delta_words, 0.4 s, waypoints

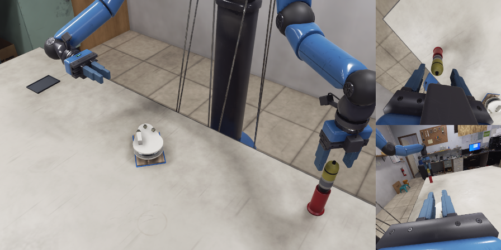R -259 571 907, 79 11 -60, -60 0 -80, 19. L 365 623 595, 0 100 0, -99 0 -14, 66. Base. Camera 818, 0 65 76, 100 0 0

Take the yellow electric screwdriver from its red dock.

R right 0 L right 2 down 64 away 2 tipaway 0 B500500500
